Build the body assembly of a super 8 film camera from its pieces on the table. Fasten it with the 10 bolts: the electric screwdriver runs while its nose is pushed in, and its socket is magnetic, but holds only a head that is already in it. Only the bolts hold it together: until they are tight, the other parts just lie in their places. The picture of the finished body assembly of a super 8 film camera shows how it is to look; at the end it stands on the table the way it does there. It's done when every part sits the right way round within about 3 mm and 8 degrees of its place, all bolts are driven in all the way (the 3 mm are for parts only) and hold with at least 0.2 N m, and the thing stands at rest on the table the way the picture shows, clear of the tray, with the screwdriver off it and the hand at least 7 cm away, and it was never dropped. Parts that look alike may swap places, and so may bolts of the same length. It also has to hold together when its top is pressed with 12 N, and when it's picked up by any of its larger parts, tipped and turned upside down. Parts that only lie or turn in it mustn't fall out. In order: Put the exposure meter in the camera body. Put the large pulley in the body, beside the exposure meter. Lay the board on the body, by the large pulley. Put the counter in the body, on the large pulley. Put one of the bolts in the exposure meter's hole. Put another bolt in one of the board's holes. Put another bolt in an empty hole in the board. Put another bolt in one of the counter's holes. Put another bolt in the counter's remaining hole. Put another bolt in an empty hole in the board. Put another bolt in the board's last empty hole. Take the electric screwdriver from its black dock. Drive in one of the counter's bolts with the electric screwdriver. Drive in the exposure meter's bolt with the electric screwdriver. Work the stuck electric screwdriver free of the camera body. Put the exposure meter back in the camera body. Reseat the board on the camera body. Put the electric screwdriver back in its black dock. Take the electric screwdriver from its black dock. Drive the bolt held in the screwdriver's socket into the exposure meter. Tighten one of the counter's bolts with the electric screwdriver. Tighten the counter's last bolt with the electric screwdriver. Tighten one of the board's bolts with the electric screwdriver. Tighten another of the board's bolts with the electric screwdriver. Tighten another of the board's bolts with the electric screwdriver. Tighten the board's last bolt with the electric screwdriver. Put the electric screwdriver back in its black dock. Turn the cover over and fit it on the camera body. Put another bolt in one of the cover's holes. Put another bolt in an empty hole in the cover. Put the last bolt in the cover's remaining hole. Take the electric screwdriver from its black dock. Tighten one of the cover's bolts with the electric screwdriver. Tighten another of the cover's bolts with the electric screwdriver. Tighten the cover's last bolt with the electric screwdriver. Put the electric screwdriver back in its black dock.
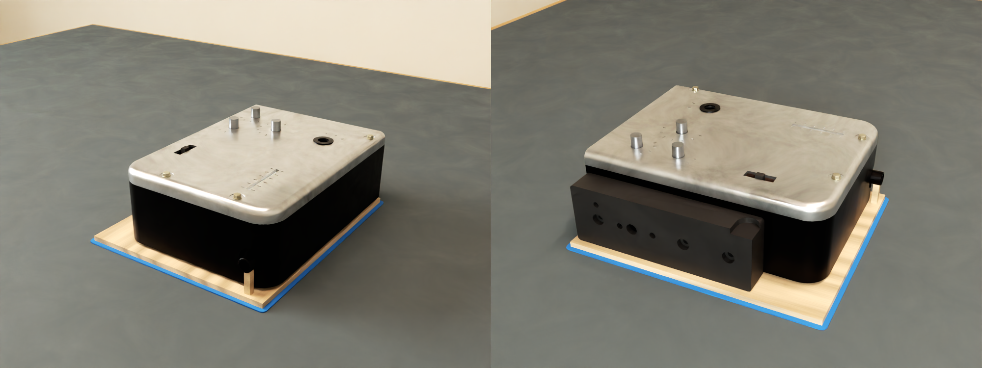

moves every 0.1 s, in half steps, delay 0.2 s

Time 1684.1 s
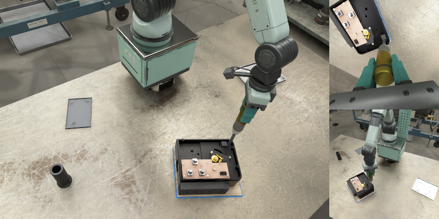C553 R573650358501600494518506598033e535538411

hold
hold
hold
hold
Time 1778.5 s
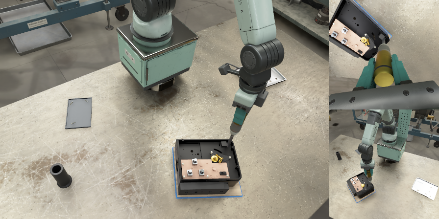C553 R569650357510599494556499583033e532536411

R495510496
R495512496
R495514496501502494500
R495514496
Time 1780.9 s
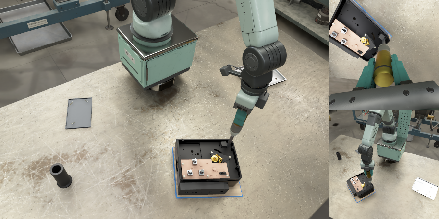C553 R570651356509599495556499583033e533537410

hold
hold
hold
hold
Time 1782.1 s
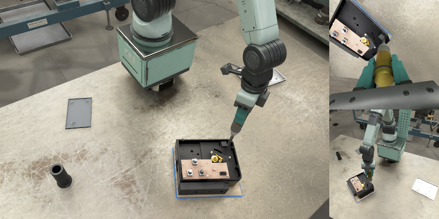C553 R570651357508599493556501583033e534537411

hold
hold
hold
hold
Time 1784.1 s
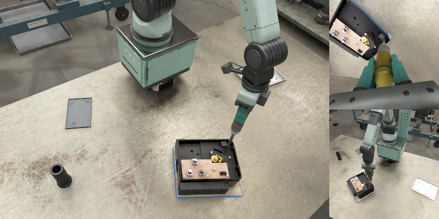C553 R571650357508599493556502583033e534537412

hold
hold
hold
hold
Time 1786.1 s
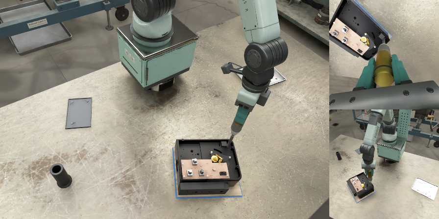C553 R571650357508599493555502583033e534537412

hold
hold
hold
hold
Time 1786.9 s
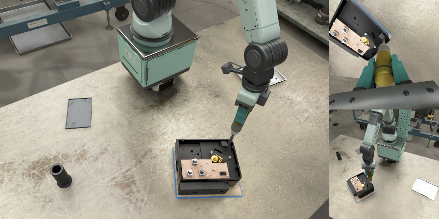C553 R571650357508599493556502583033e534537412

hold
hold
hold
hold
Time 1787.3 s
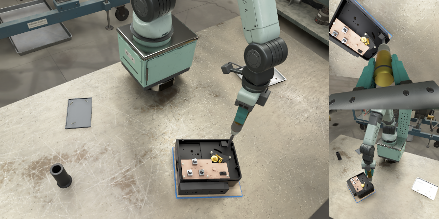C553 R571650357508599493556502583033e534537412

hold
hold
hold
hold
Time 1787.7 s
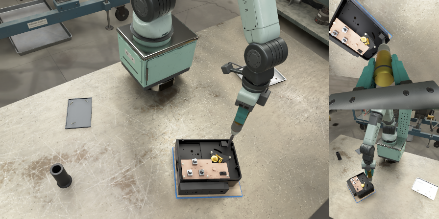C553 R571650357508599493556502583033e534537412

hold
hold
hold
hold
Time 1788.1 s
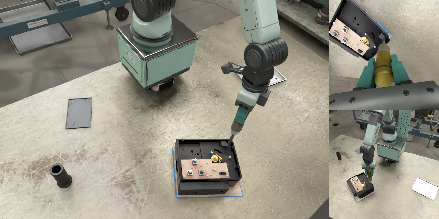C553 R571650357508599493556502583033e534537412

hold
hold
hold
hold
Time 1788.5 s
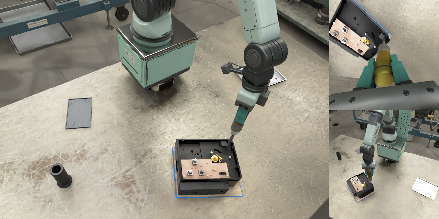C553 R571650357508599493556502583033e534537412

hold
hold
hold
hold
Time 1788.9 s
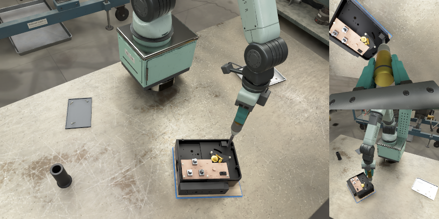C553 R571650357508599493556502583033e534537412

hold
hold
hold
hold
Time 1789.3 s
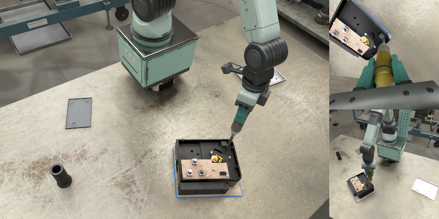C553 R571650357508599493555502583033e534537412

hold
hold
hold
hold
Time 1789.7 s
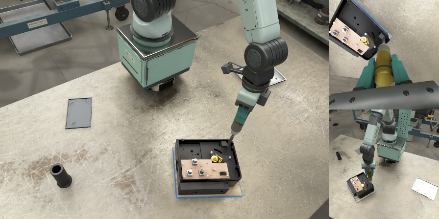C553 R571650357508599493556502583033e534537412

R499502498
R500500500501502502500
R500500500
R500500500502502503500
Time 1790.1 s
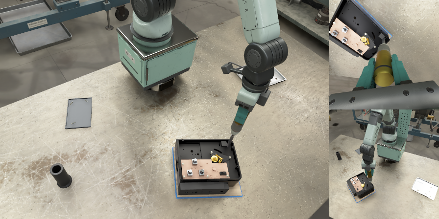C553 R571650357508599493556502583033e534537412

R502500499
R500500500502500503500
hold
hold
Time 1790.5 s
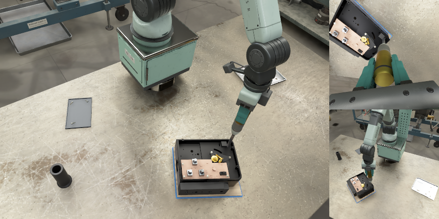C553 R571650357507600493557502582033e534537412

hold
hold
hold
hold
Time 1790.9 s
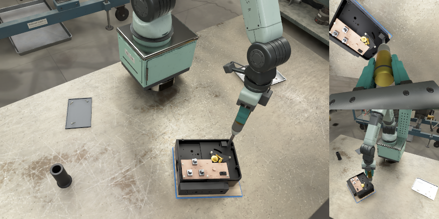C553 R571650357506600493556502583033e535537412

hold
hold
R498500501501500502500
hold
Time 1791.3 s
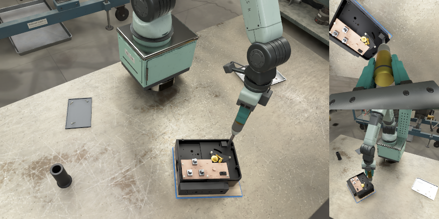C553 R571650357506600493556503583033e535537412

R498500501500500500500
R498500501499500498500
R498500501
hold
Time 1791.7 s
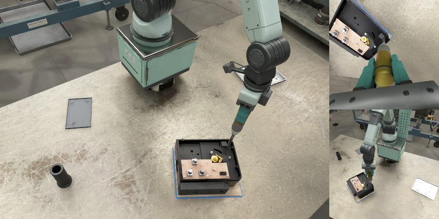C553 R571650357507599492556503582033e534537412

hold
R500500500
hold
hold
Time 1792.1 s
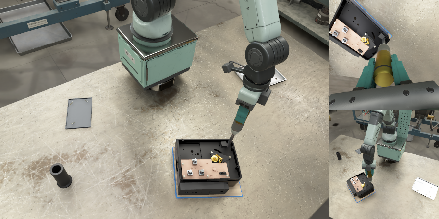C553 R571650357507599492556503583033e534536413

hold
hold
hold
hold
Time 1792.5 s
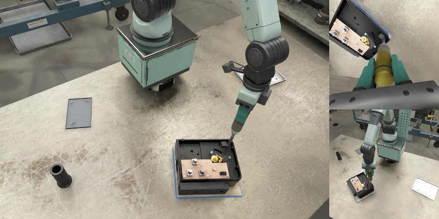C553 R571650357507599492556503583033e534536413

R500500500
hold
hold
hold
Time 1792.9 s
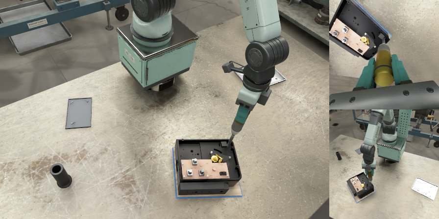C553 R571650357507599492556503583033e534536413

hold
hold
hold
hold
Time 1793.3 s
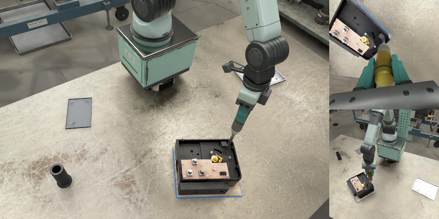C553 R571650357507599492556503582033e534536413

hold
hold
hold
hold
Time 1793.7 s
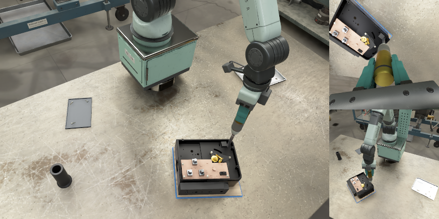C553 R571650357507599492556503583033e534536413

hold
hold
hold
R500502500
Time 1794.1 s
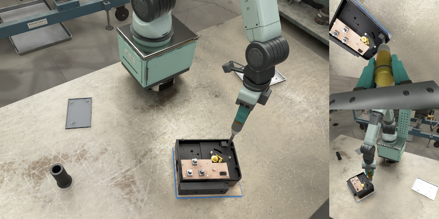C553 R571650357507599492556503583033e534536413

R500500500
hold
hold
hold
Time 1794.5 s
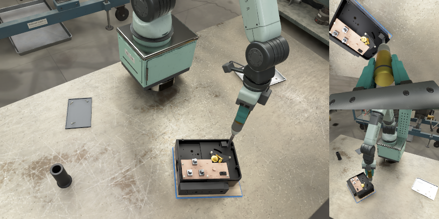C553 R571650357507599492556503583033e534536413

hold
hold
hold
hold
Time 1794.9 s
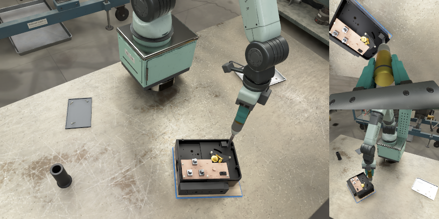C553 R571650357507599492556503582033e534536413

hold
hold
hold
hold
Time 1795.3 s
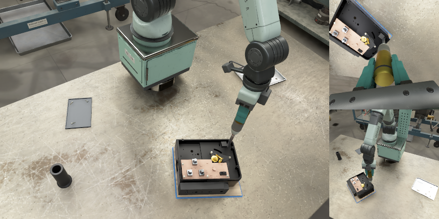C553 R571650357507599492556503583033e534536413

hold
hold
hold
hold
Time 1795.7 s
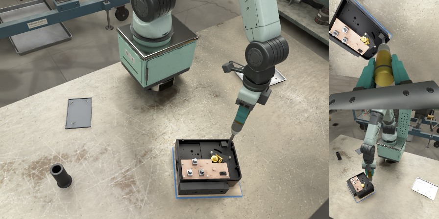C553 R571650357507599492556503583033e534536413

hold
hold
hold
hold
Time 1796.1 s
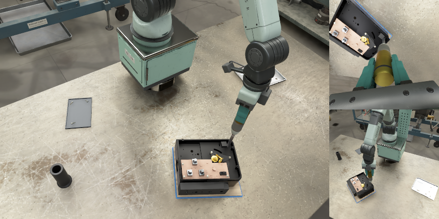C553 R571650357507599492556503583033e534536413

hold
hold
hold
hold
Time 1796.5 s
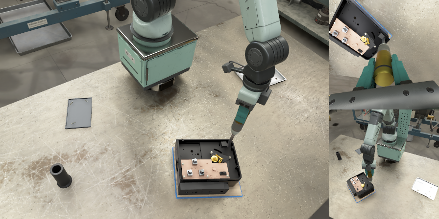C553 R571650357507599492556503583033e534536413

R497500499
R496500500501500497500
R494500499500500496500
R494500499500500496500
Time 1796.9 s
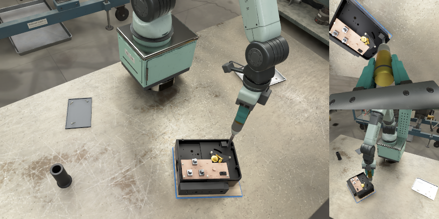C553 R571650357508599492556502583033e533536413

hold
R497500499500500496500
hold
hold
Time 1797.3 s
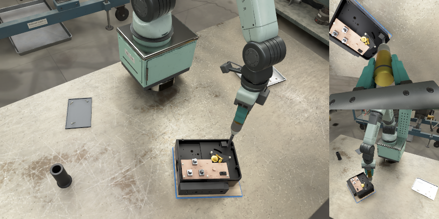C553 R570650357509599492556502583033e533536412

hold
hold
hold
hold
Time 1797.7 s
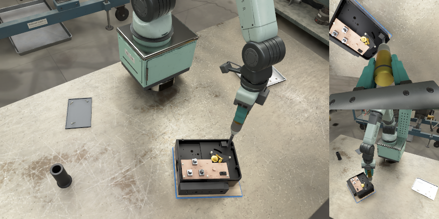C553 R570650357509599492556501583033e532536412

hold
hold
hold
hold
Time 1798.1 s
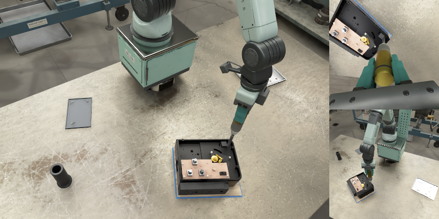C553 R570650357509599492557502582033e533536412

hold
hold
R497502499
hold
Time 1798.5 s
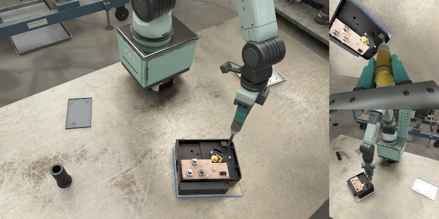C553 R570649357509599492556501583033e533536412

hold
hold
hold
hold
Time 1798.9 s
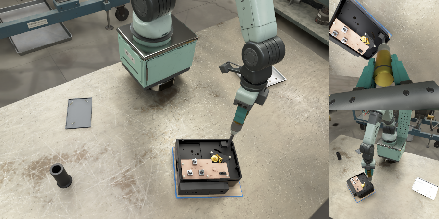C553 R570649357510599492556501583033e532536412

R497502499501500497500
R496502498502500496500
R495500496
R495500496503500493500
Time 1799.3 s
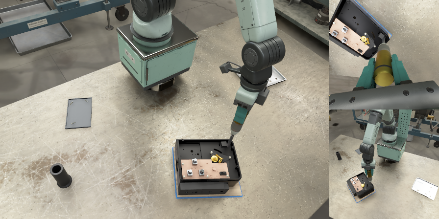C553 R570649357510599492556501583033e532536412

R495500496
hold
R496500498
hold
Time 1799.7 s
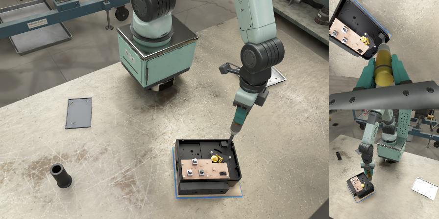C553 R570649357511599493556500583033e532536411

hold
hold
hold
hold
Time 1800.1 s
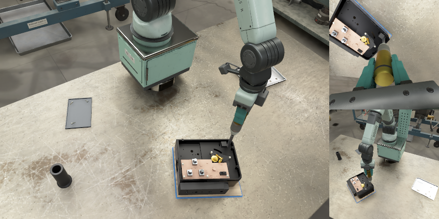C553 R570649357511599493556499583033e532536411

hold
hold
hold
hold
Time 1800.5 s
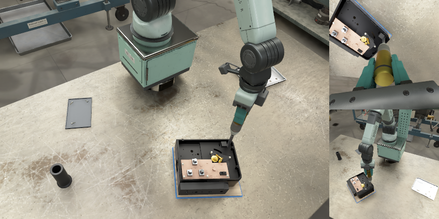C553 R570649357511599493556500583033e532536411

hold
hold
hold
hold
